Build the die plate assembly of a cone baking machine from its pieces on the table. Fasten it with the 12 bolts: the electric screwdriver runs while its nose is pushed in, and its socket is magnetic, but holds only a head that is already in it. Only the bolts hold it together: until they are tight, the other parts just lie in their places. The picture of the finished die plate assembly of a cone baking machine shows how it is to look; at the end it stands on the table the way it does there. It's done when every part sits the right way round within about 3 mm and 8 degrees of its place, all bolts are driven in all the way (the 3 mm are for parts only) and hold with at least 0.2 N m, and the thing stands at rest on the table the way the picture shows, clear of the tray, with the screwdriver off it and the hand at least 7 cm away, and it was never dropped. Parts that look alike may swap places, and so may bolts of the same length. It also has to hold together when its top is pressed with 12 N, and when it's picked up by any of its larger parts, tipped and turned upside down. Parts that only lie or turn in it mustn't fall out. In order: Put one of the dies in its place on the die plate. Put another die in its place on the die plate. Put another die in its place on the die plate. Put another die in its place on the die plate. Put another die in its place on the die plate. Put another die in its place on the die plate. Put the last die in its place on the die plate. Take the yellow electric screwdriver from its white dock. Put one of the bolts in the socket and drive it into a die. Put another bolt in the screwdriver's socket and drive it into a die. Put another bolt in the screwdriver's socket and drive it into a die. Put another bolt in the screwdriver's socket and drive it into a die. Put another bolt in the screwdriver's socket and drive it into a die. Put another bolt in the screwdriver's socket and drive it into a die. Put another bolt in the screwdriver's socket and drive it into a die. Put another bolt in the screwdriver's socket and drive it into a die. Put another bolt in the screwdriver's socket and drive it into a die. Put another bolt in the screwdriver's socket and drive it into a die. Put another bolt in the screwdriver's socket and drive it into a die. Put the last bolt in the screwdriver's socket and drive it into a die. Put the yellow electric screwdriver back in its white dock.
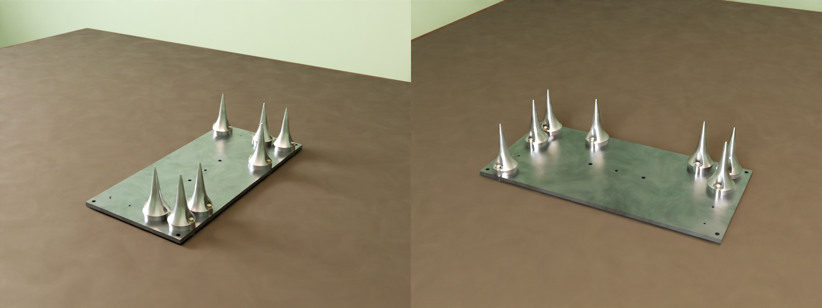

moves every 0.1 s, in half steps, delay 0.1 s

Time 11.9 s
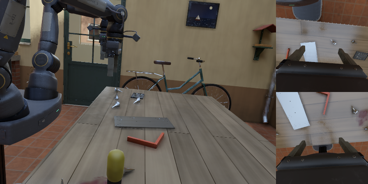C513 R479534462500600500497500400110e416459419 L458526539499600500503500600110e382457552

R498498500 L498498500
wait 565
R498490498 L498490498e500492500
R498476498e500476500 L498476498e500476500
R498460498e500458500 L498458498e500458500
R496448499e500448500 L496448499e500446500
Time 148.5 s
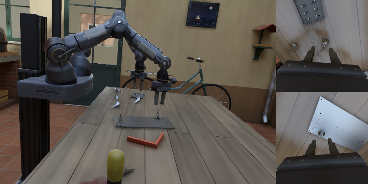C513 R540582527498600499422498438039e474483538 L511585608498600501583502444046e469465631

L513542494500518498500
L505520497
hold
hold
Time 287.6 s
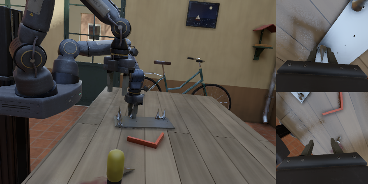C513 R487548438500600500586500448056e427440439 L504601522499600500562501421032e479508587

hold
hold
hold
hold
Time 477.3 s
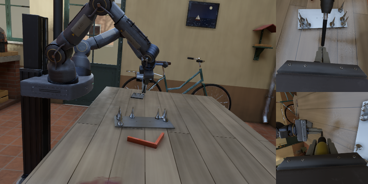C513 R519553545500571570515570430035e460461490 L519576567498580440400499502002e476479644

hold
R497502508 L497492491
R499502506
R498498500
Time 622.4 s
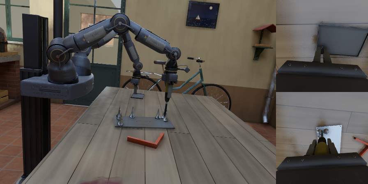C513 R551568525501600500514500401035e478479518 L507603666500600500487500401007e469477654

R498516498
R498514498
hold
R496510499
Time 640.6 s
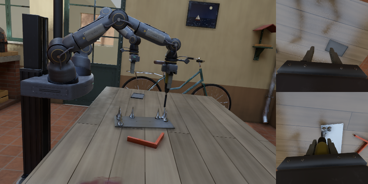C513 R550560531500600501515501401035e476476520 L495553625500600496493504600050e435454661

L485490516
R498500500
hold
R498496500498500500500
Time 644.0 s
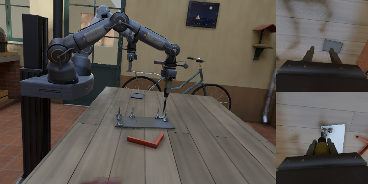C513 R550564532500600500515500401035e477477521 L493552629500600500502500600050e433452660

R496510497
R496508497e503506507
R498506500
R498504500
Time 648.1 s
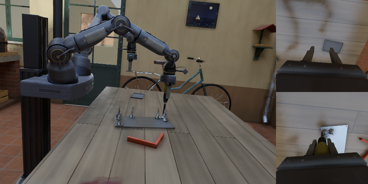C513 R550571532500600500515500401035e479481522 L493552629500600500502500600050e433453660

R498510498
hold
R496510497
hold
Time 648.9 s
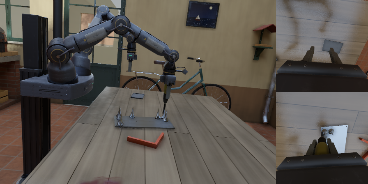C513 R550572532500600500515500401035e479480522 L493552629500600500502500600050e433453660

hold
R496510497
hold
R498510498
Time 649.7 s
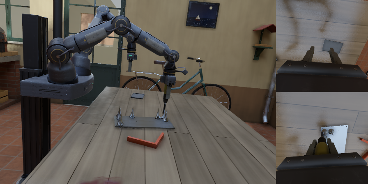C513 R550572532500600500515500401035e479481522 L493552629500600500502500600050e433453660

hold
hold
hold
hold
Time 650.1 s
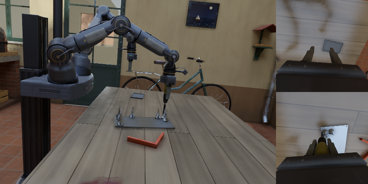C513 R550572532500600500515500401035e479481522 L493552629500600500502500600050e433453660

hold
hold
hold
hold
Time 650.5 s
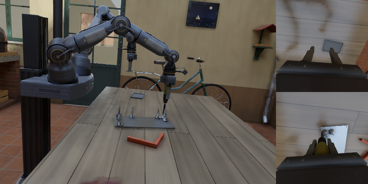C513 R550572532500600500515500401035e479481522 L493552629500600500502500600050e433453660

hold
hold
hold
hold
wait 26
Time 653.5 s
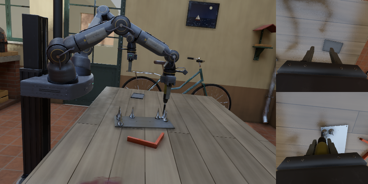C513 R550572532500600500515500401035e479481522 L493552629500600500502500600050e433453660

hold
hold
hold
hold
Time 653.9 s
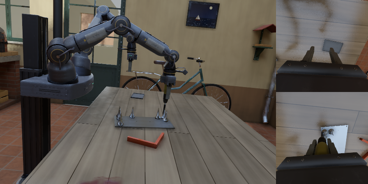C513 R550572532500600500515500401035e479481522 L493552629500600500502500600050e433453660

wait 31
R496502497
R496486497
R498466498
R497444495
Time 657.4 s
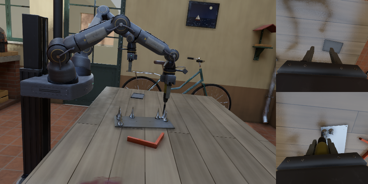C513 R550570532500600500515500401035e478479522 L493552629500600500502500600050e433453660

R499422496
R500412498
R502414500
R499424504
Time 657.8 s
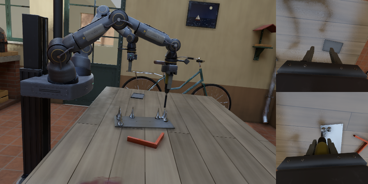C513 R550553531501600500515500401035e475473521 L493552629500600500502500600050e433452660

R495442503
R496468501
hold
hold
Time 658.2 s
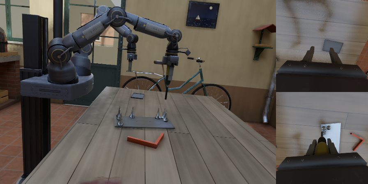C513 R550546532500600500515500401035e473471521 L493552629500600500502500600050e433452660

hold
hold
B500495500
B500484500
B500471500
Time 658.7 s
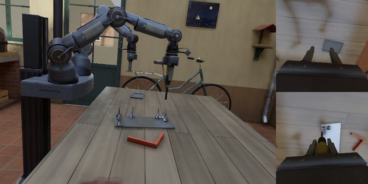C513 R550546531500600500515500401035e473471519 L493552628500600500502500600050e433452658

L497496491 B500459500
B500449500
B500442501
B500435501
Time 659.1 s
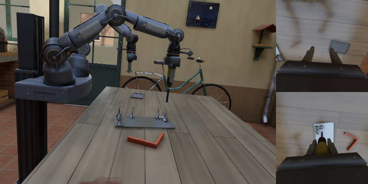C513 R550546513500600500514500401035e473471499 L492552610500600500502500600050e433452638

B500432500
B500434500
B501436500
B501442500
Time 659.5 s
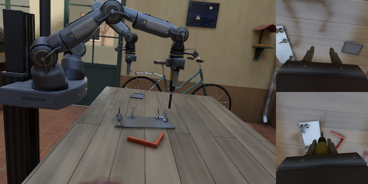C513 R549546485500600500515500401035e472471471 L491552582500600500502500600050e432452611

B500447500
B500458500
B500468500
B500482500
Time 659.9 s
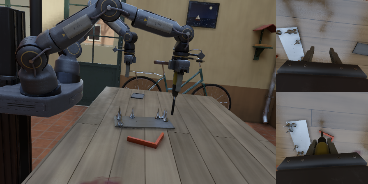C513 R549546464500600500515500401035e472471453 L491552561500600500502500600050e431452592

hold
hold
hold
hold
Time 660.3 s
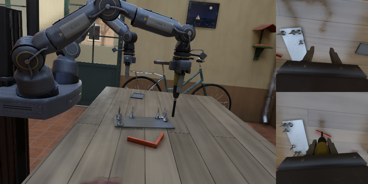C513 R549546462500600500515500401035e472471451 L491552559500600500502500600050e431452590

hold
hold
hold
hold
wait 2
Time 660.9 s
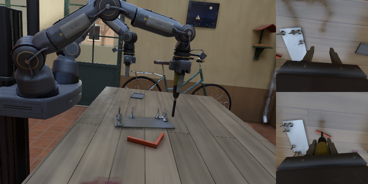C513 R549546462500600500515500401035e472471451 L491552559500600500502500600050e431452590

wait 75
R497496495
R487494478
R479494454
R467494430
R460496412
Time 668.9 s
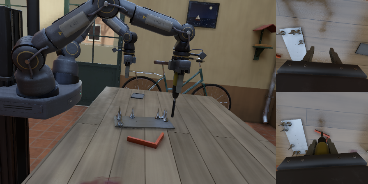C513 R546545456501600500515500401035e469467447 L491552559500600500502500600050e431452590

R453494403
R453494403
R457494404
R459496402
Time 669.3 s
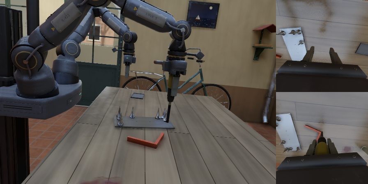C513 R537545437501600500515500401035e462460436 L491552559500600500502500600050e431452590

R459492402
R458488400
R457490402
R457492402
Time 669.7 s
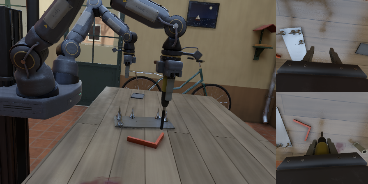C513 R529544416501600500515500401035e455456426 L491552559500600500502500600050e431452590

R459492404
R459492402
R457492402
R455490401
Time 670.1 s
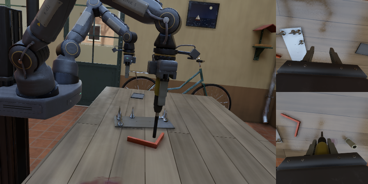C513 R521543396500600500515500401035e451456418 L491552559500600500502500600050e431452590

R456490399
R456492397
R456492399
R455490403
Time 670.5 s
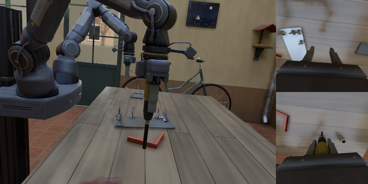C513 R512542374500600501515501401035e447457410 L491552559500600500502500600050e431452590

R457488404
R457490404
R458492408
R461494417
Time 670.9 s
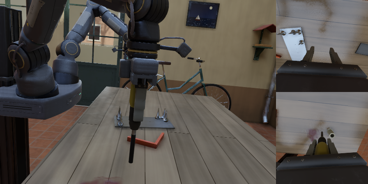C513 R503540354500600501515501401035e445461402 L491552559500600500502500600050e431452590

R470502434
R481510458
R489506480
hold
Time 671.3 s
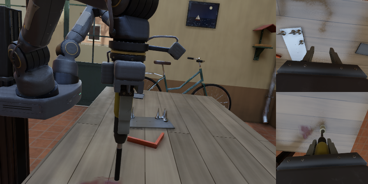C513 R498542342500600501515501401035e445465397 L491552558500600500502500600050e431453590

hold
hold
hold
hold
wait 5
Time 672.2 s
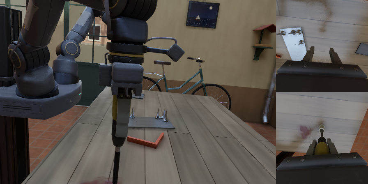C513 R498542341500600500515500401035e445465397 L491552558500600500502500600050e431452590

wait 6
R498500502
R498520502
R498542502
R498560502
R498568502
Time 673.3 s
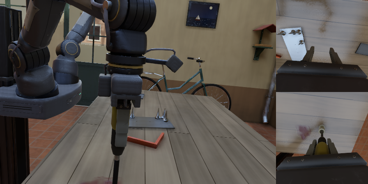C513 R498550342500600501515501401035e447467396 L491552559500600500502500600050e431453590

R498572502e521524495
R500572502
R499568504
R497564504
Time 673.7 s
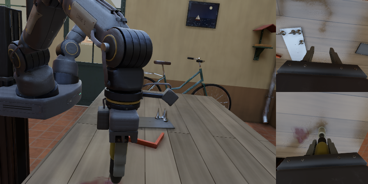C513 R498566342500600501515501401035e451473394 L491552559500600500502500600050e431452590

R497550504
R498534502
R498516502
R500504500498500498500
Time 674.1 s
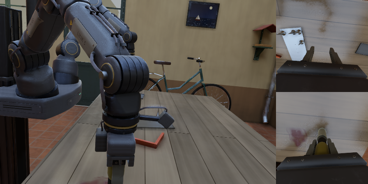C513 R498574342500600501515501401035e452476392 L491552559500600500502500600050e431452590

hold
hold
hold
R502500500498500498525
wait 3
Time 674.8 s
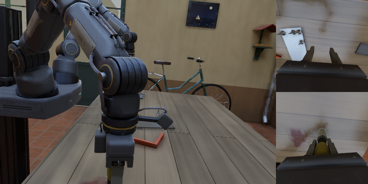C513 R498574342500600500515500401038e452476393 L491552559500600500502500600050e432453590

R498500502500500500500
R498500502
R498494502
R499476504
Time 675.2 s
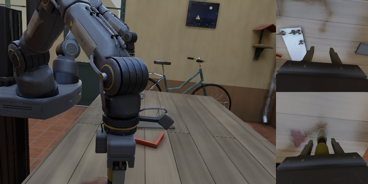C513 R498574342501600500515500401060e452476393 L491552559500600500502500600050e432453590

R499452504
R498428502
R496414499
R496412501
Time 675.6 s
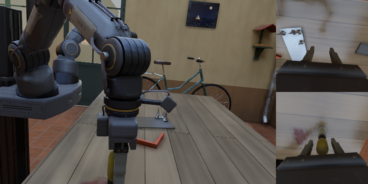C513 R498561342501600500515500401060e449470395 L491552559500600500502500600050e431452590

R495418503
R497432504
R495454503
R496478501
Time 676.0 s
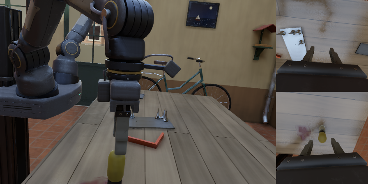C513 R498547343501600500515500401060e446465397 L491552559500600500502500600050e432452590

hold
hold
hold
hold
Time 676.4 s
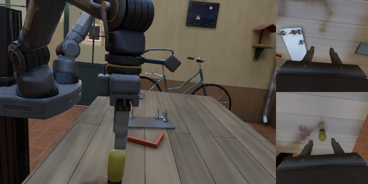C513 R498547342501600500515500401060e446465397 L491552559500600500502500600050e432452590

hold
hold
hold
hold
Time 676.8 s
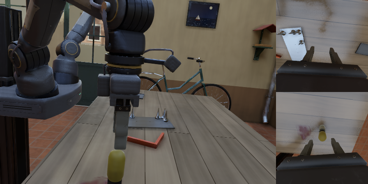C513 R498547342501600500515500401060e446465397 L491552559500600500502500600050e431452590

hold
hold
hold
hold
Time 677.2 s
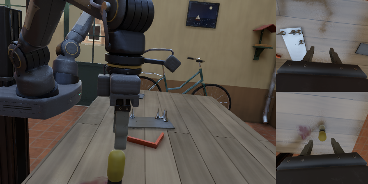C513 R498547342501600500515500401060e446465397 L491552559500600500502500600050e431452590

done
